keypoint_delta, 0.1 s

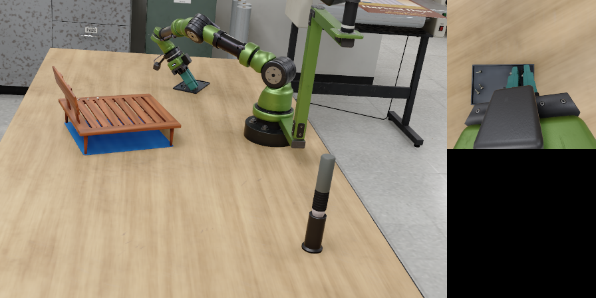R -45 725 2228, 62 78 -11, -18 1 -98, 12. Camera 748, 4 40 92, 100 -10 0

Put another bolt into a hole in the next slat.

R489508504521482494521482494
